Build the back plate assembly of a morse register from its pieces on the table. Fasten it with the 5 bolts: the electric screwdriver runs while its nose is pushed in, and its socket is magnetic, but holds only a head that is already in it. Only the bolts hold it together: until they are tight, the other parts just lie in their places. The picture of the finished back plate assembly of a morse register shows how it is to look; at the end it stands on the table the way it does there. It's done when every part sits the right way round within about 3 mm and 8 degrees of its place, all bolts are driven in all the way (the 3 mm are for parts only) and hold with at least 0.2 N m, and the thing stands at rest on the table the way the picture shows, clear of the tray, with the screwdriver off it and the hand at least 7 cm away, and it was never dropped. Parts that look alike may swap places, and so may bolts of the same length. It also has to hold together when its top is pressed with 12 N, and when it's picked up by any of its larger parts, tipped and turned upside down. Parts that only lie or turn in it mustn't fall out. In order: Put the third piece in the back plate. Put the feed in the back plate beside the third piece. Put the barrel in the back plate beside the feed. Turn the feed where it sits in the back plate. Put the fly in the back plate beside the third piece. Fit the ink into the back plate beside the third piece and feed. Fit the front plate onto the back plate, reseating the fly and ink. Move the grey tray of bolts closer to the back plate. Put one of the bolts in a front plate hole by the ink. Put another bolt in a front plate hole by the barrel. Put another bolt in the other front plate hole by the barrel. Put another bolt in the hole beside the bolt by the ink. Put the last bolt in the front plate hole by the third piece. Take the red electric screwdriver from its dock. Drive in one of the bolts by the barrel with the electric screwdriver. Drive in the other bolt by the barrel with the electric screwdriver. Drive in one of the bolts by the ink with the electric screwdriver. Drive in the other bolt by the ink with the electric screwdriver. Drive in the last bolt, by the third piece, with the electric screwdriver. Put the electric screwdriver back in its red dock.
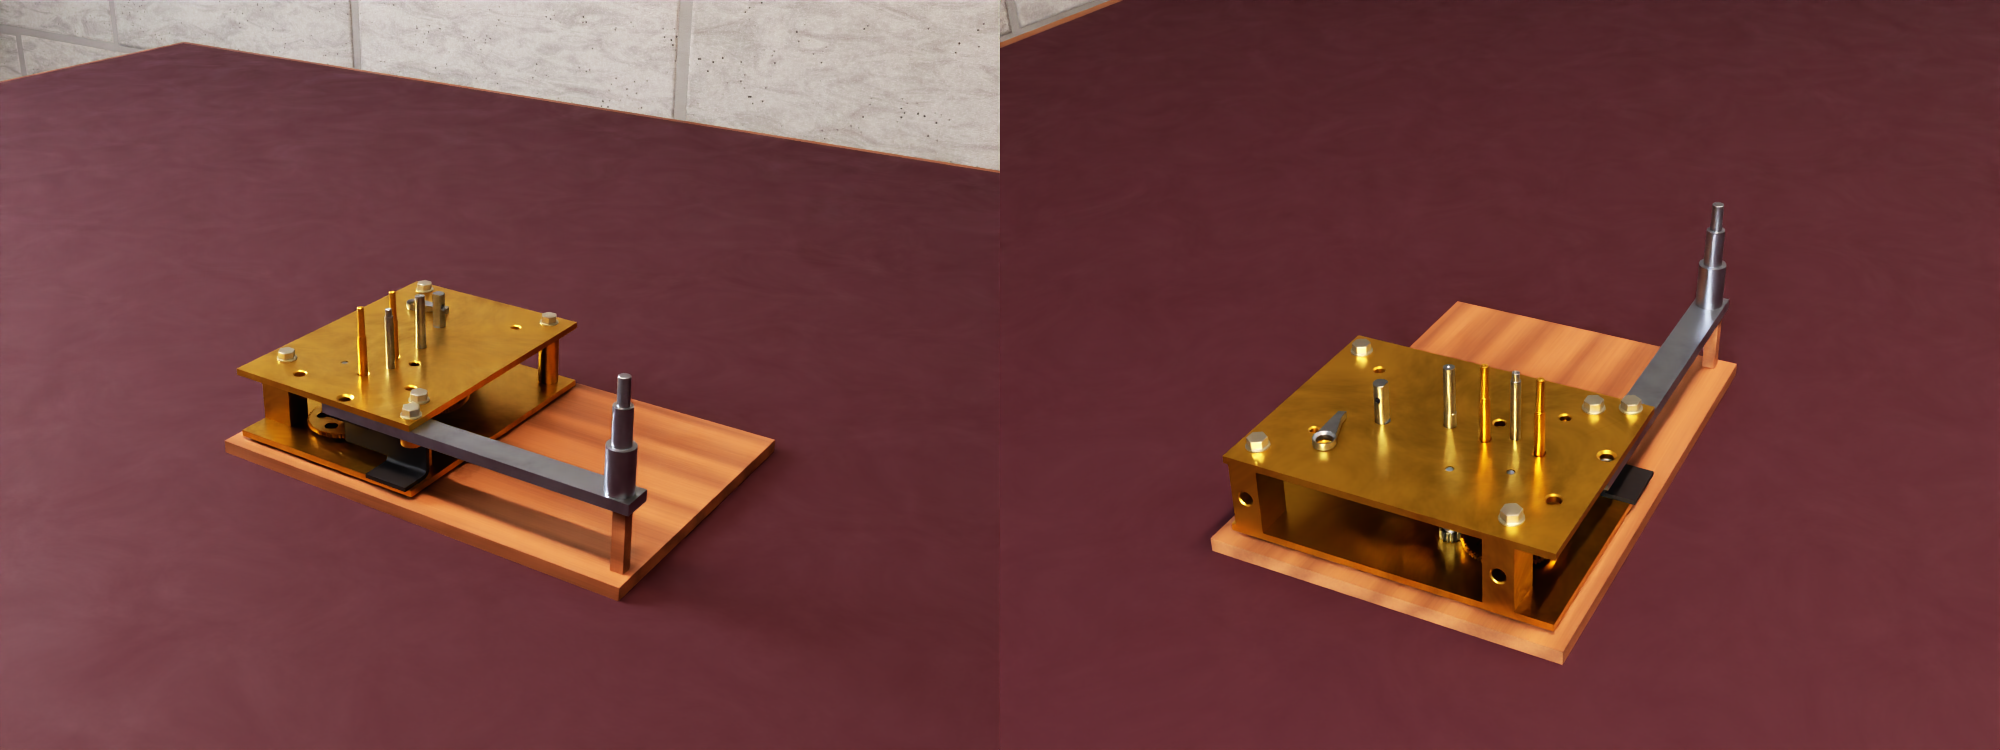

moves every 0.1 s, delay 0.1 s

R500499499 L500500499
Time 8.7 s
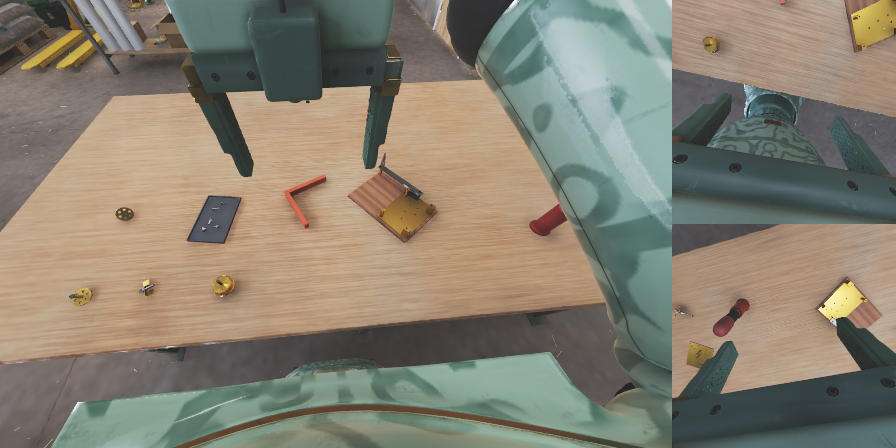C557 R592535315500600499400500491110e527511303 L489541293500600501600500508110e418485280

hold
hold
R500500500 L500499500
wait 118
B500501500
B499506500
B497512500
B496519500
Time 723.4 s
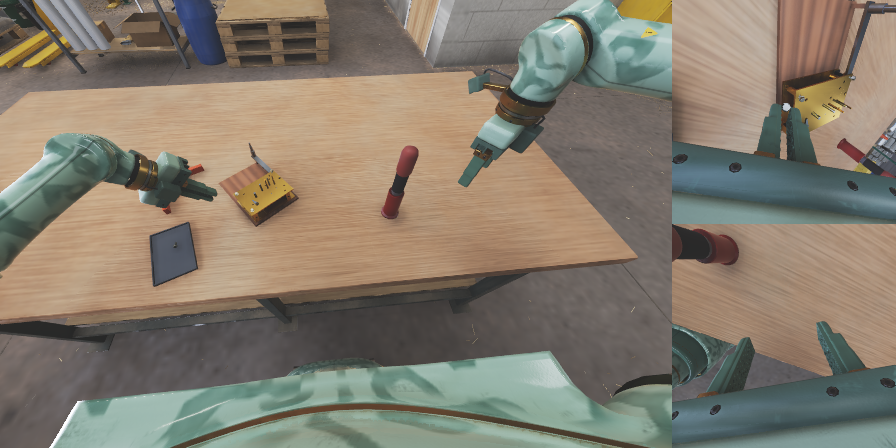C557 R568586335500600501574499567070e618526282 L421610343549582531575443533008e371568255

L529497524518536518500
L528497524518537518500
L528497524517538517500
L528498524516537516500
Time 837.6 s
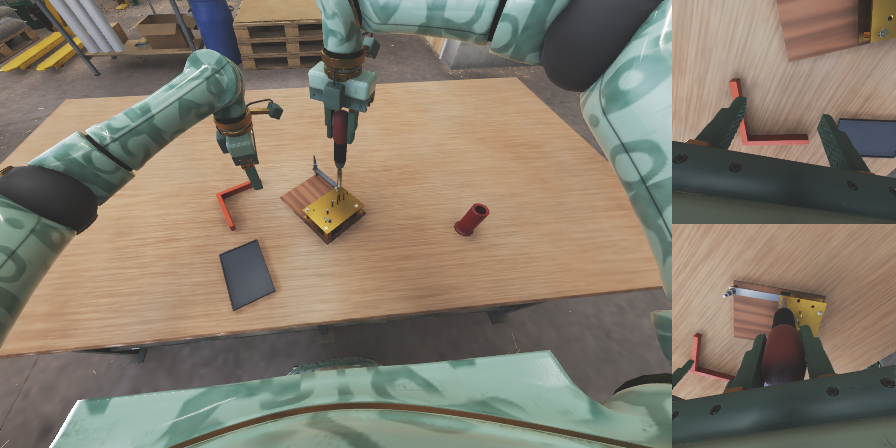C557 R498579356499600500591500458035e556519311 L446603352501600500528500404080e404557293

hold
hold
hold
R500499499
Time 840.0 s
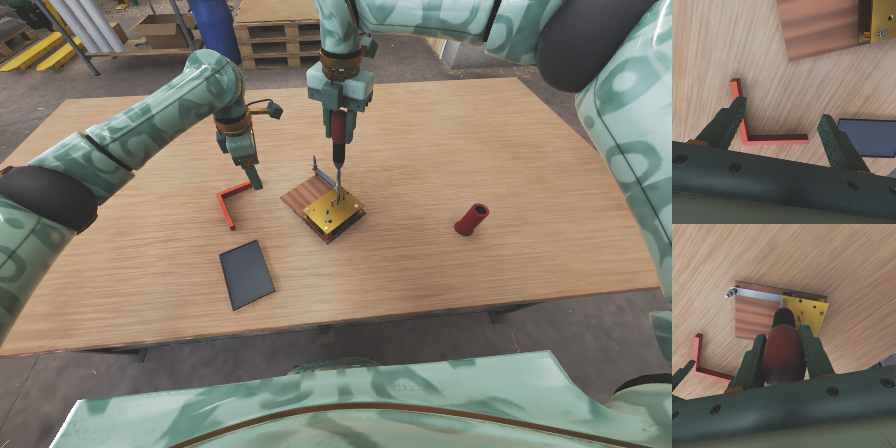C557 R498580356500600500591500458035e555519311 L446603352501600500528500404080e404557293

R500504499
R500504499
R500504499
R500504499
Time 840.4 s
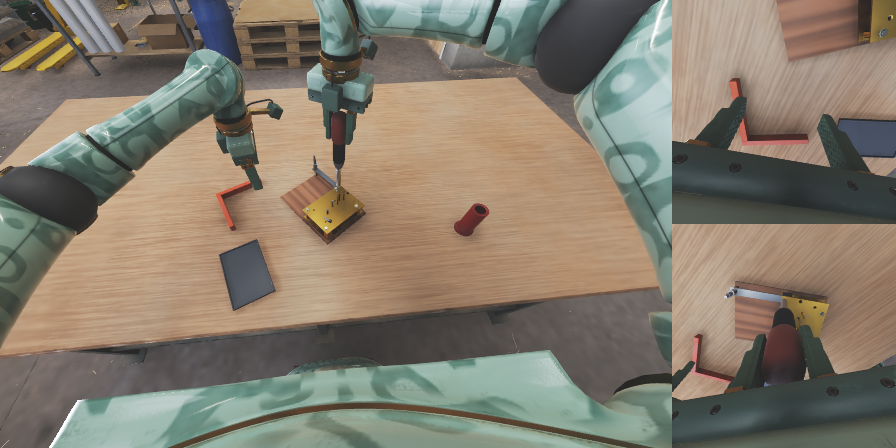C557 R498580356500600501591500458035e555520312 L446603352501600500528500404080e404557293

R500505499
hold
hold
R500505499
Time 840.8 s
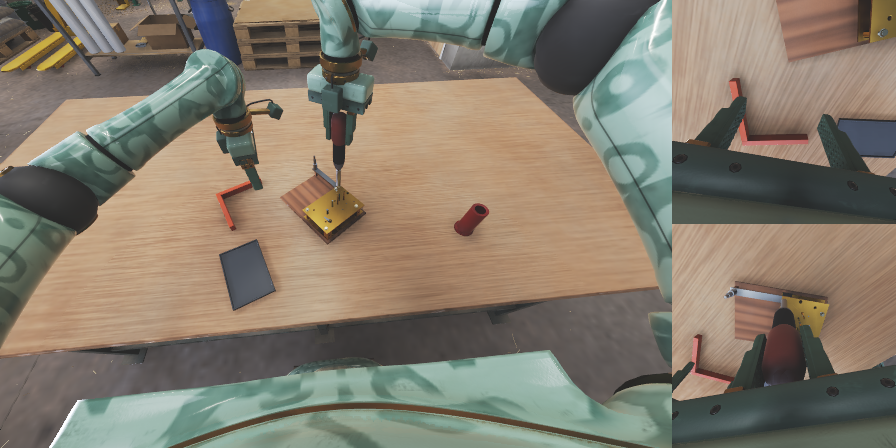C557 R498581356500600501591500458035e555520312 L446603352501600500528500404080e404557294

hold
hold
hold
hold
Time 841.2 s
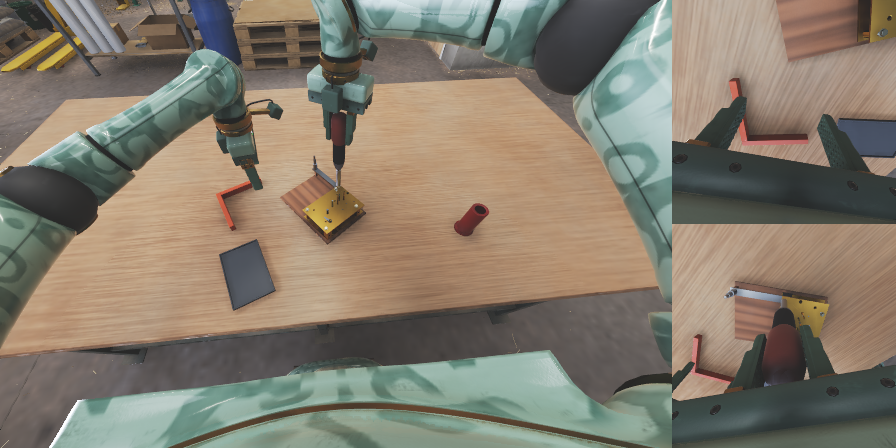C557 R498581356500600501591501458035e555520312 L446603352501600500528500404080e404557294

hold
hold
R500506499
hold
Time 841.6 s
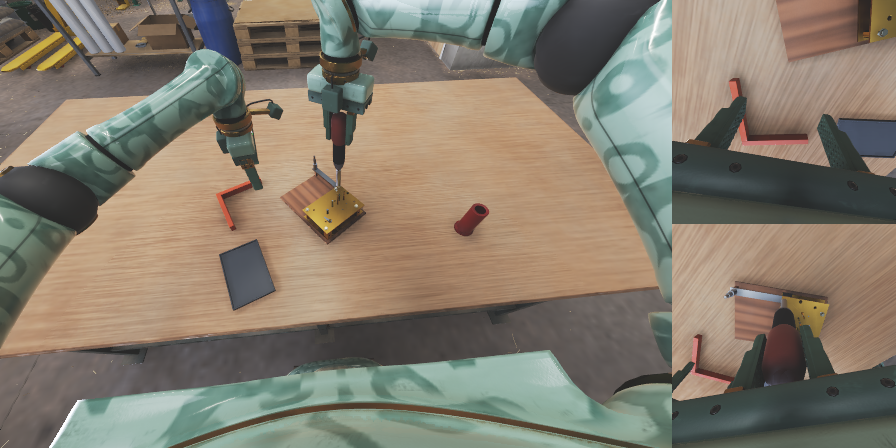C557 R498581356500600501591500458035e555520312 L446603352501600500528500404080e404557294

R500505499
hold
hold
hold
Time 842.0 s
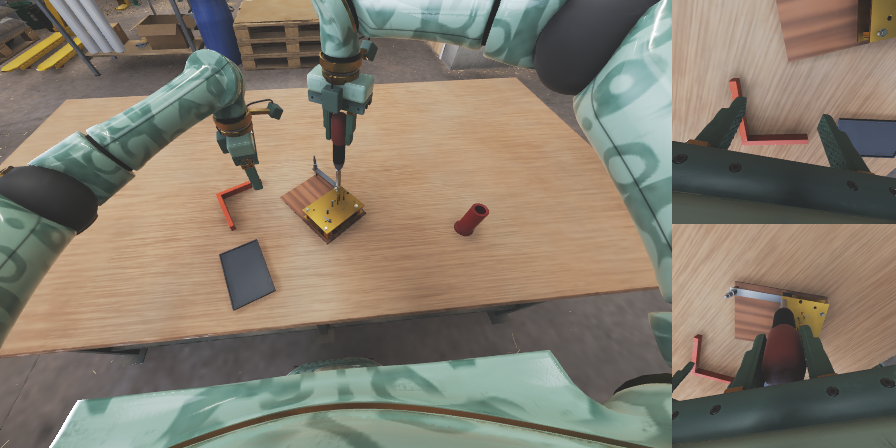C557 R498581356500600501591500458035e555520312 L446603352501600500528500404080e404557294

R500506499
hold
hold
R500505499
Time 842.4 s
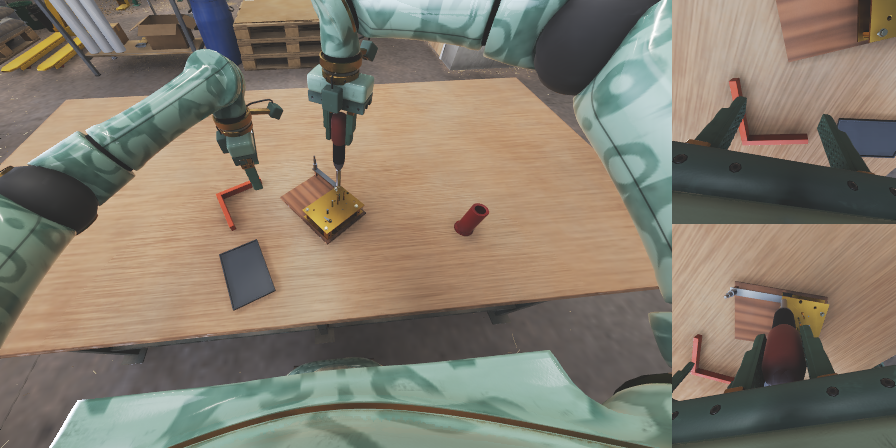C557 R498581356500600501591501458035e555520312 L446603352501600500528500404080e404557294

hold
hold
R500506499
hold
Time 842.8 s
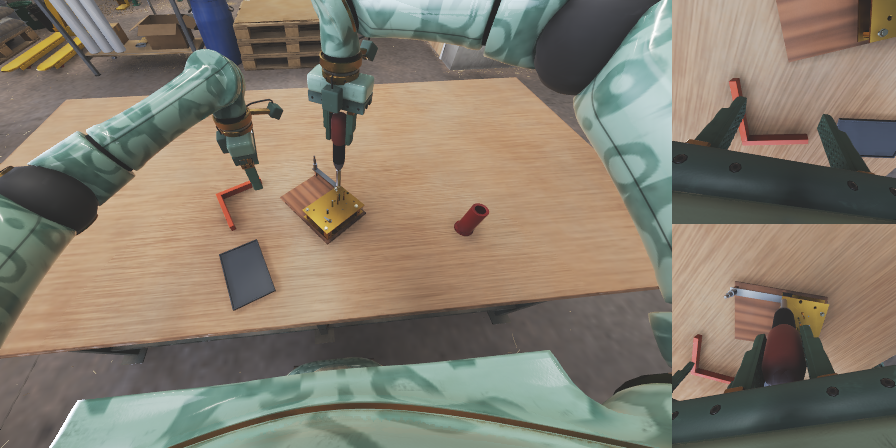C557 R498581356500600501591500458035e555520312 L446603352501600500528500404080e404557294

R500505499
hold
hold
R500506499
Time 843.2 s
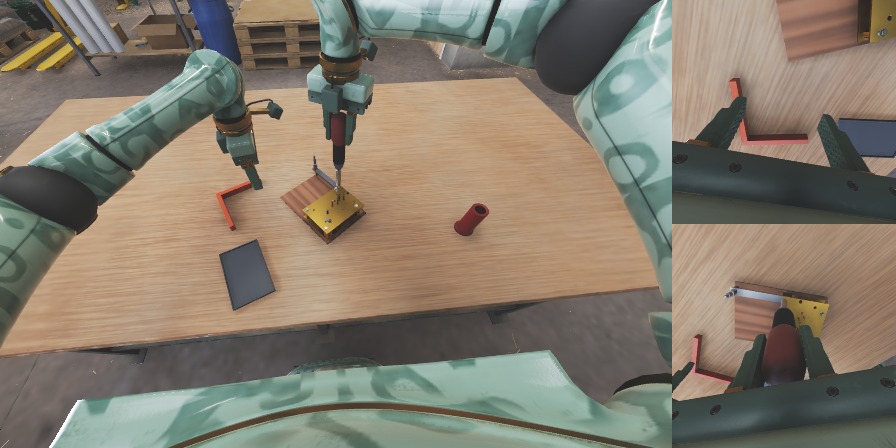C557 R498581356500600501591500458035e555520312 L446603352501600500528500404080e404557294

hold
hold
hold
hold
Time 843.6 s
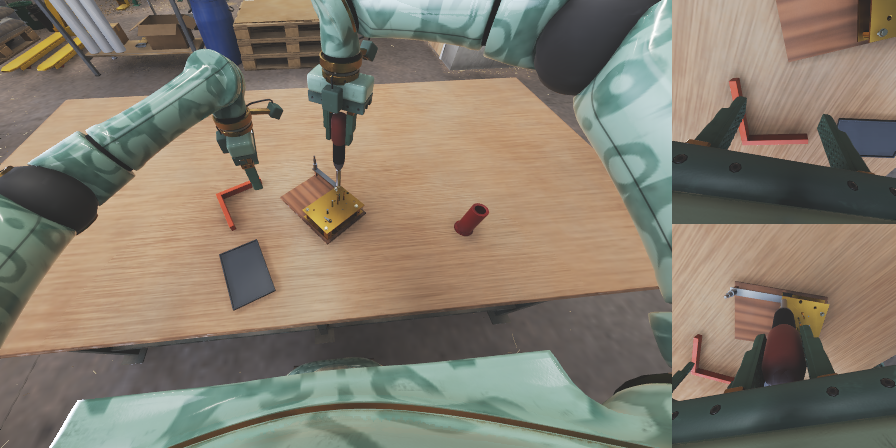C557 R498581356500600501591501458035e555520312 L446603352501600500528500404080e404557294

hold
hold
hold
hold
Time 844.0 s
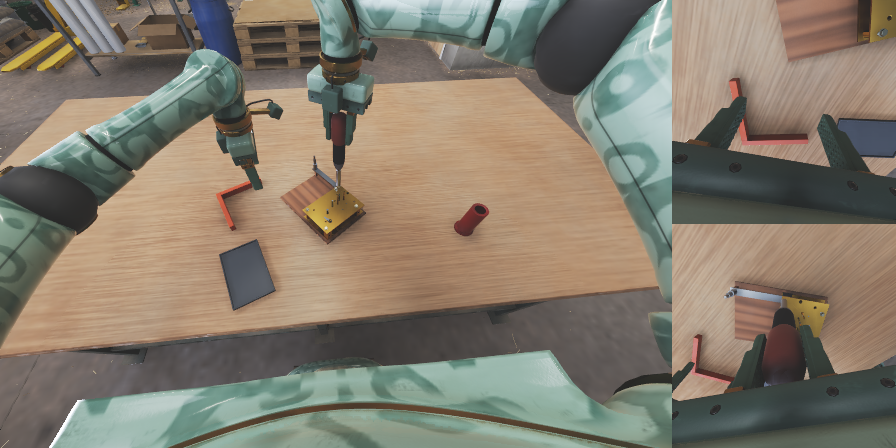C557 R498581356500600501591501458035e555520312 L446603352501600500528500404080e404557294

hold
hold
R500505499
R500503499
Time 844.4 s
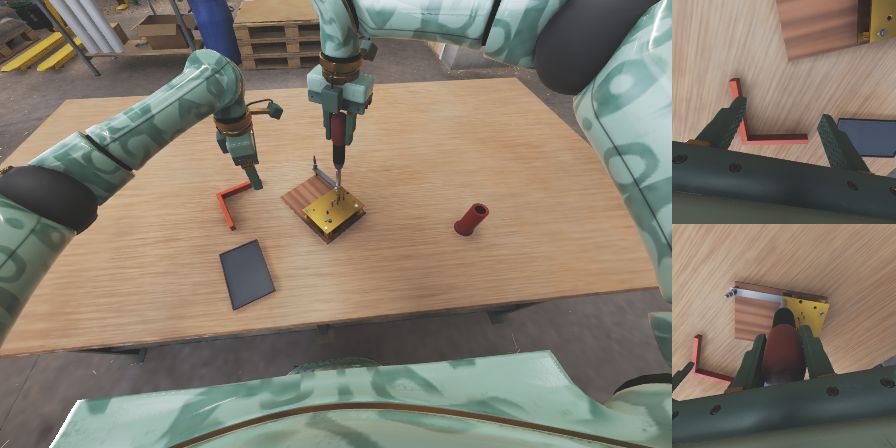C557 R498581356500600501591501458035e555520312 L446603352501600500528500404080e404557294

R500501499
R500498499
R500495499
R500492499
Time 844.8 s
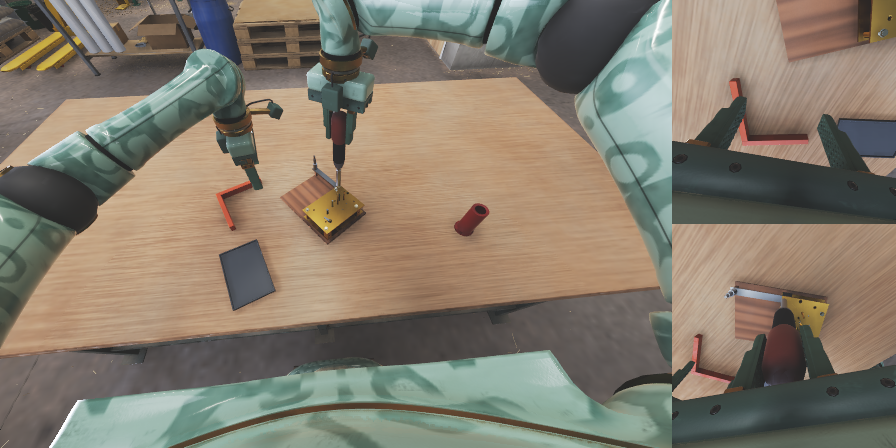C557 R498580356500600501591500458035e555519312 L446603352501600500528500404080e404557293

R500487498
R499484496
R499488495
R498494496
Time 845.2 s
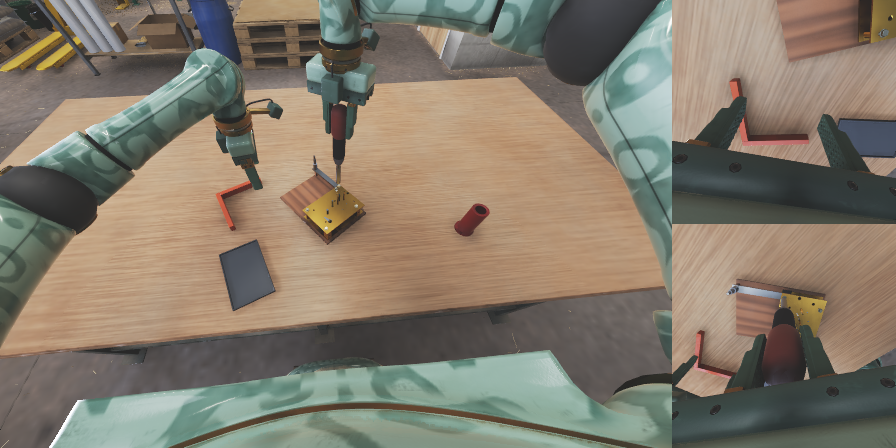C557 R497575355499600500591501458035e555517311 L446603352501600500528500404080e404557293

R499500497
R499503497
R500504497
R500502498
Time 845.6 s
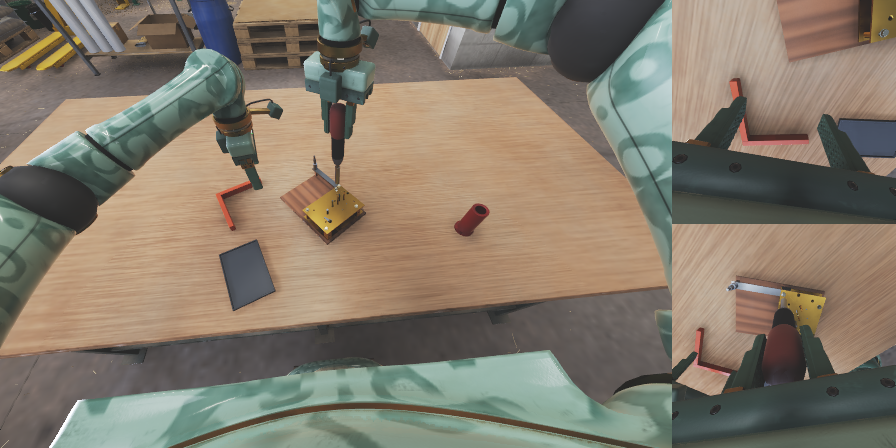C557 R497575354499600500591501458035e556517311 L446603352501600500528500404080e404557293

R500501499
hold
hold
hold
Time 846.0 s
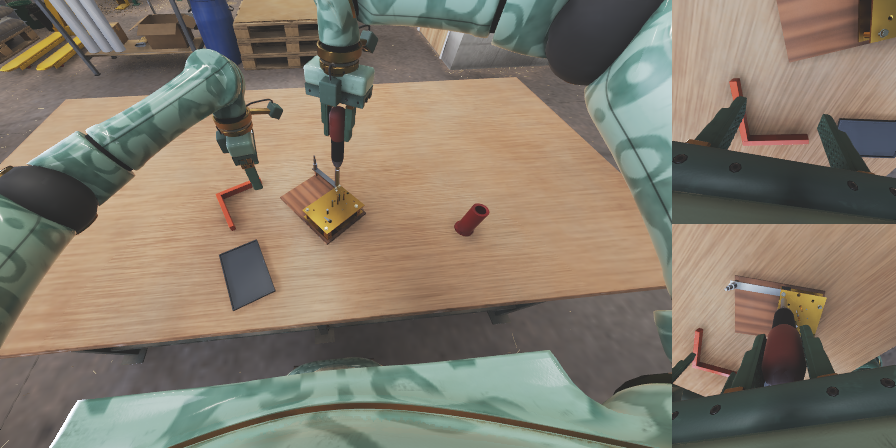C557 R497576354499600500591501458035e556517311 L446603352501600500528500404080e404557293

R500498499
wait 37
R501499500
R502501502
R503502503
R504502502
R504502502
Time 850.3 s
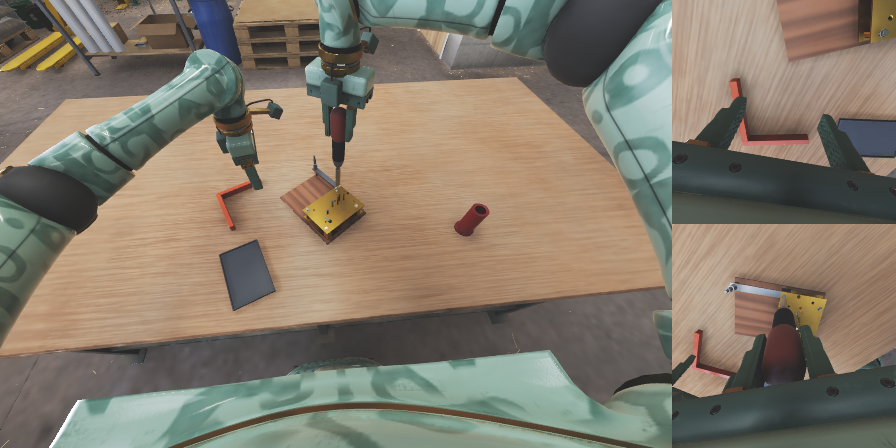C557 R497577355499600500591500458035e556518311 L446603352501600500528500404080e404557293

R502501501
hold
R500499499
R500500499
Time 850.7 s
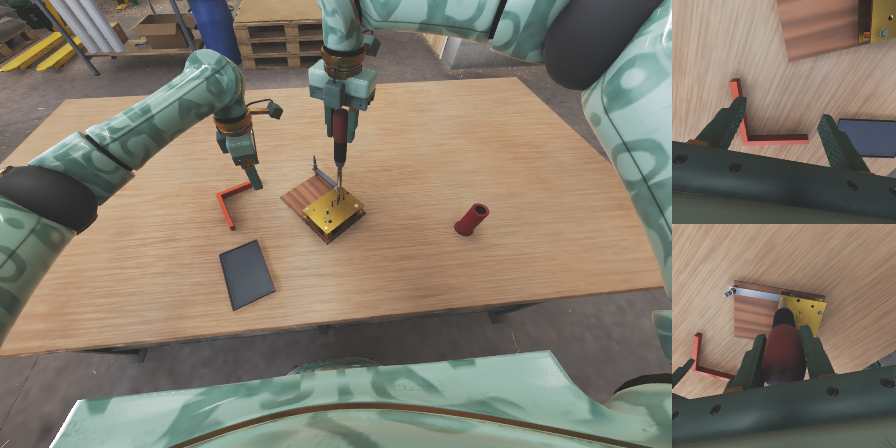C557 R498579356499600500591500458035e556519311 L446603352501600500528500404080e404557293

R500501499
R500501499
R500501499
R500498499
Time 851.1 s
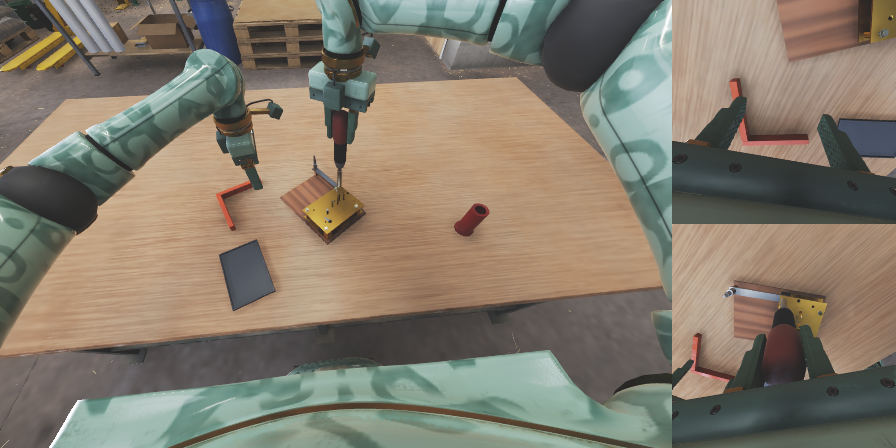C557 R498579356500600500591501458035e556519311 L446603352501600500528500404080e404557293

hold
hold
hold
hold
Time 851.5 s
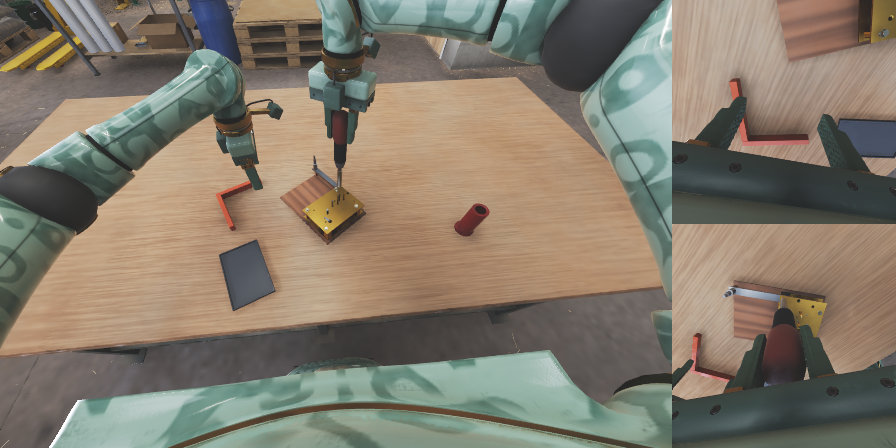C557 R498579356500600500591500458035e556519311 L446603352501600500528500404080e404557293

hold
hold
hold
hold
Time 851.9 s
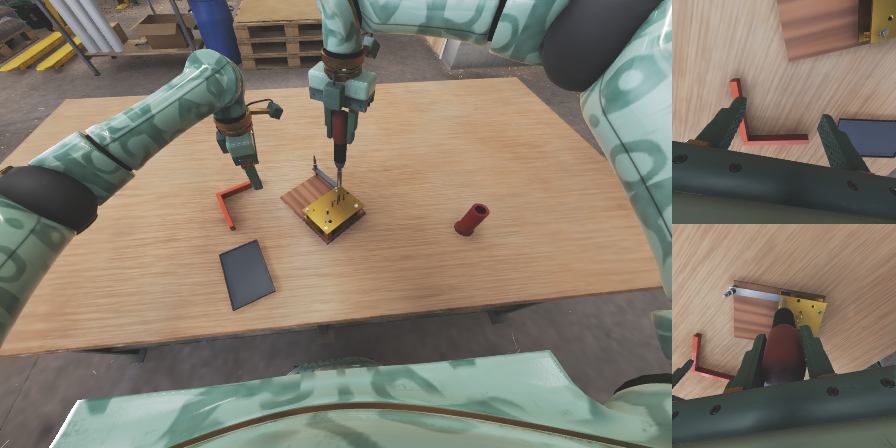C557 R498579356499600500591500458035e556519311 L446603352501600500528500404080e404557293

hold
hold
R500499500
hold
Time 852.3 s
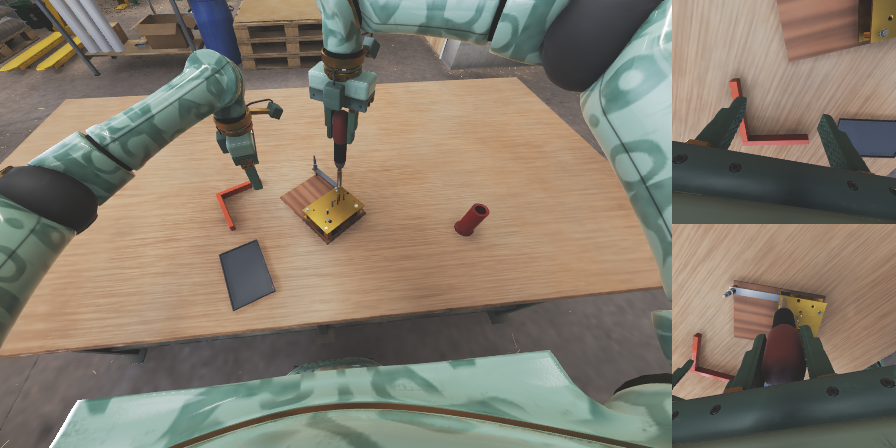C557 R498579356499600500591500458035e556519311 L446603352501600500528500404080e404557293

R499499499
R499499499
R499499500
R499499500
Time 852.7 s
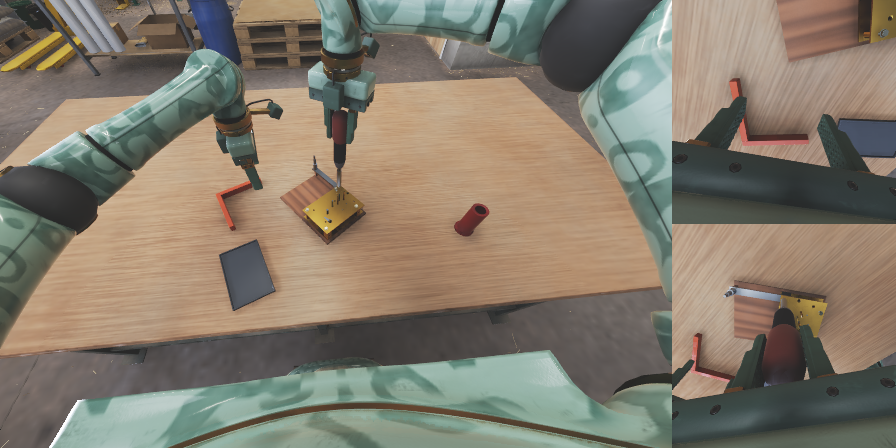C557 R498579356500600500591500458035e556519311 L446603352501600500528500404080e404557293

R499498500
R499498499
hold
hold
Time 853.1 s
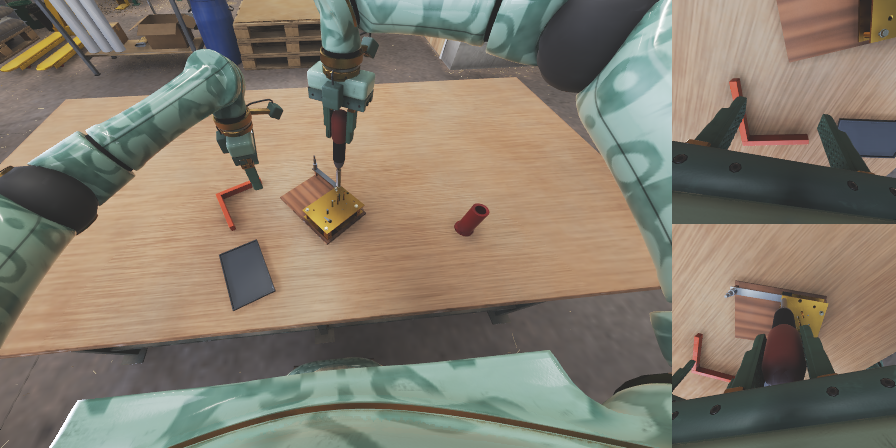C557 R498579356500600500591500458035e555519311 L446603352501600500528500404080e404557293

hold
hold
hold
hold
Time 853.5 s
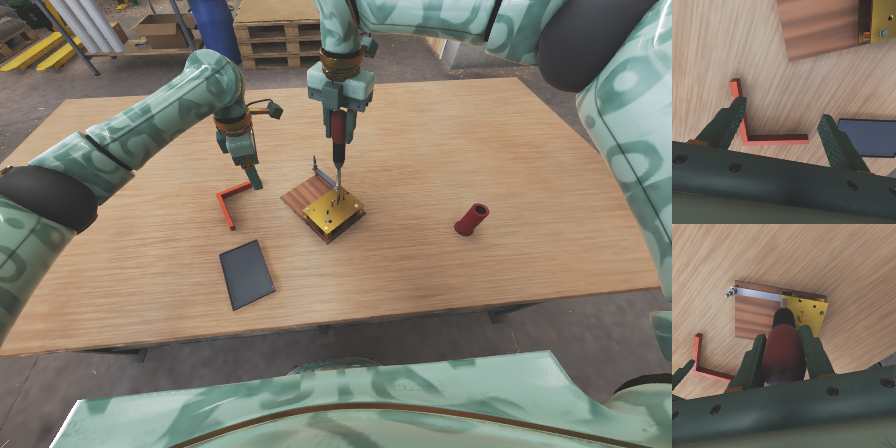C557 R498579356500600500591500458035e555519311 L446603352501600500528500404080e404557293

hold
hold
R500499499
R500501499
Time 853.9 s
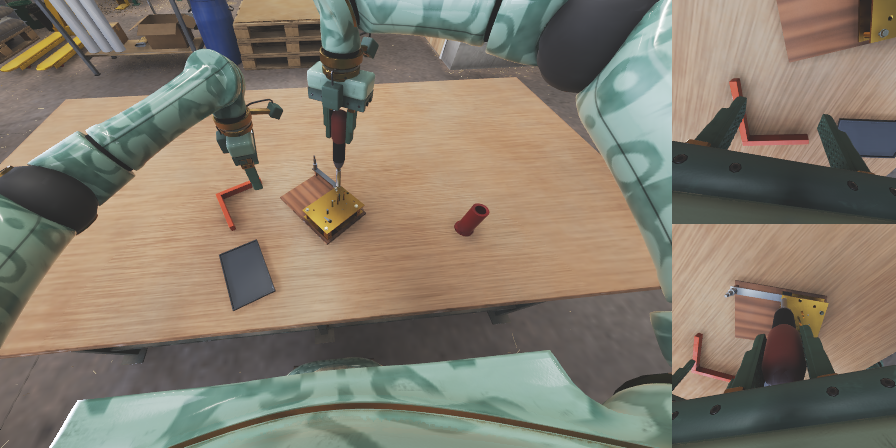C557 R498579356500600500591500458035e555519311 L446603352501600500528500404080e404557293

R500503499
R500505499
hold
hold
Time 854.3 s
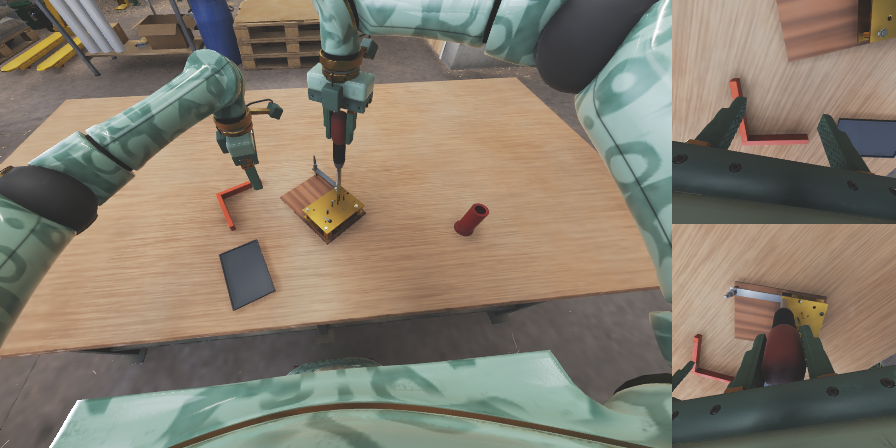C557 R498580356500600501591500458035e555520312 L446603352501600500528500404080e404557294

R499504499
hold
R499504499
R500504499
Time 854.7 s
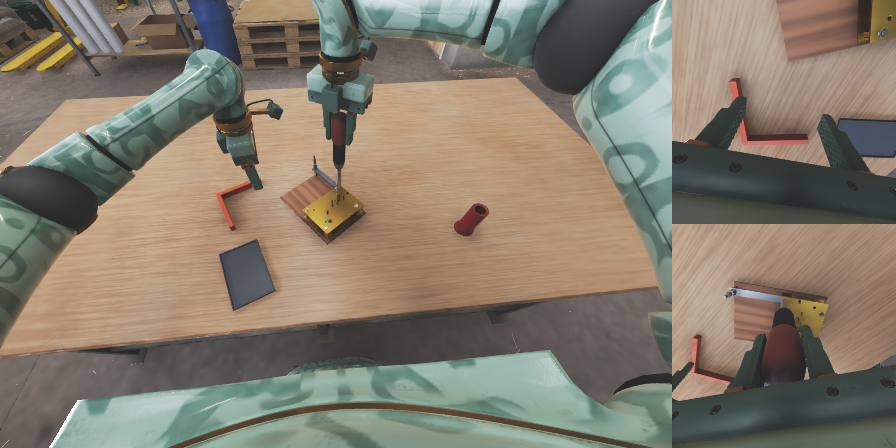C557 R498580356500600501591500458035e555520312 L446603352501600500528500404080e404557294

R500505499
hold
hold
R499505500
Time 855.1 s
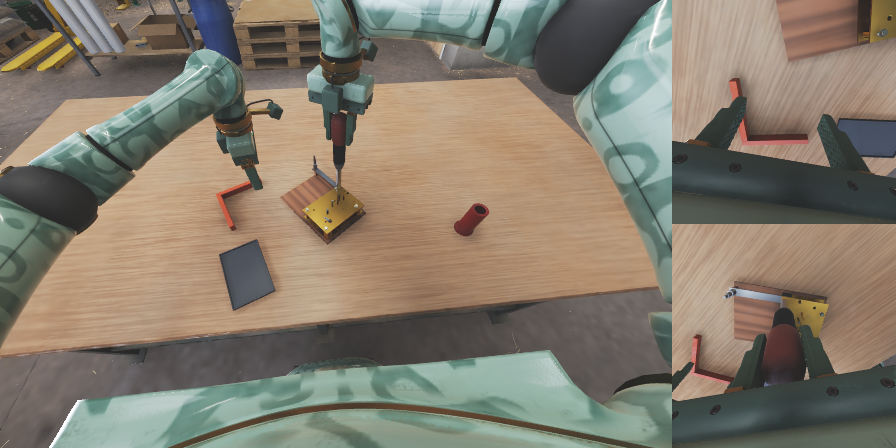C557 R498581356500600501591500458035e555520312 L446603352501600500528500404080e404557294

hold
hold
hold
hold
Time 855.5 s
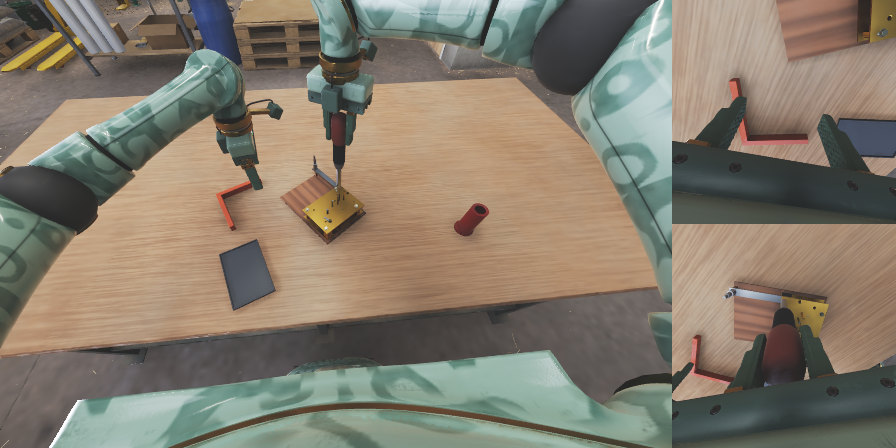C557 R498581356500600500591500458035e555520312 L446603352501600500528500404080e404557294

hold
hold
hold
hold
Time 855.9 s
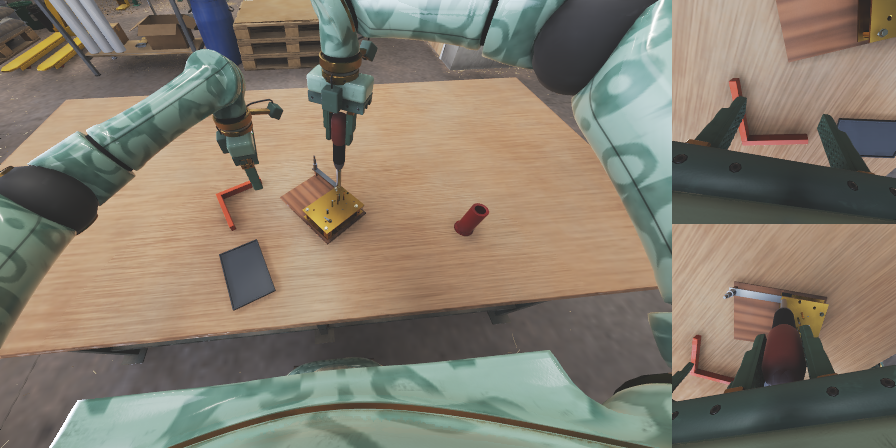C557 R498581356500600500591500458035e555520312 L446603352501600500528500404080e404557294

hold
hold
R500506499
hold
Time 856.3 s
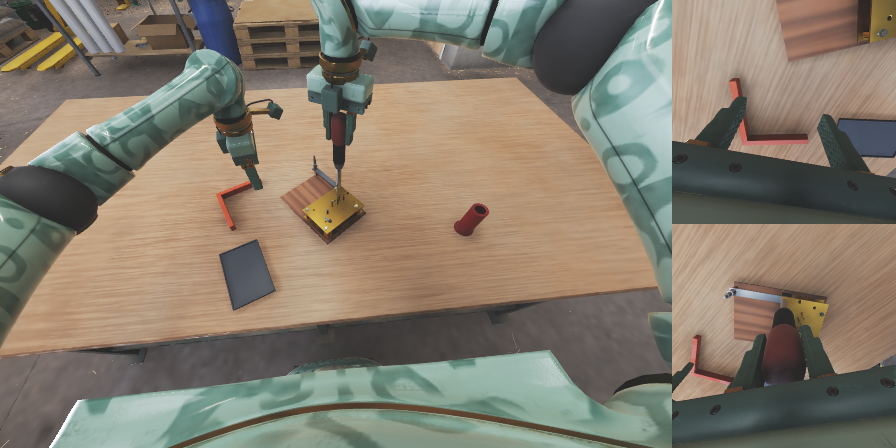C557 R498581356500600500591500458035e555520312 L446603352501600500528500404080e404557294

hold
R499505500
hold
hold
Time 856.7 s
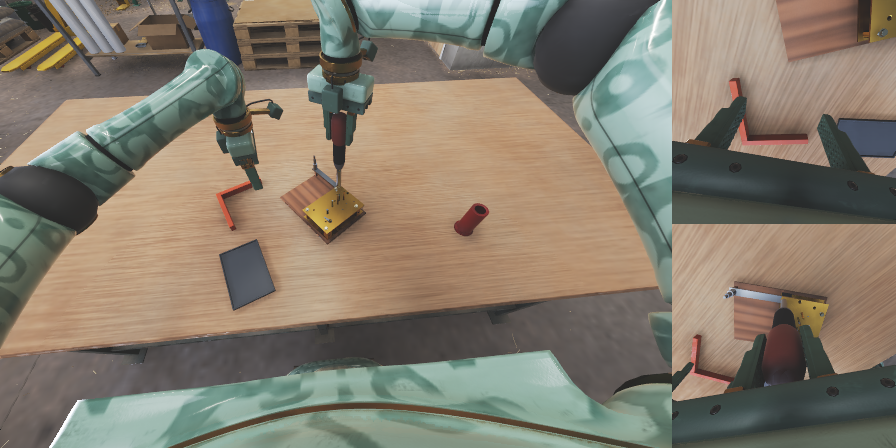C557 R498581356500600500591500458035e555520312 L446603352501600500528500404080e404557294

hold
hold
hold
R500506499
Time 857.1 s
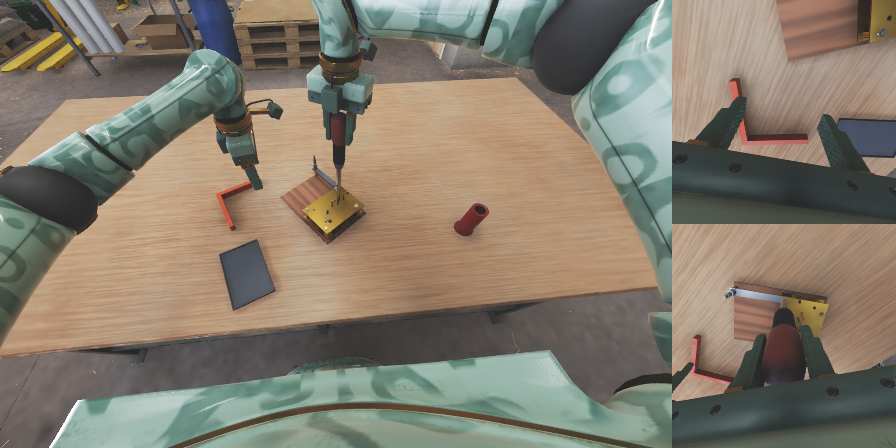C557 R498581356500600500591500458035e555520312 L446603352501600500528500404080e404557294

hold
hold
hold
hold
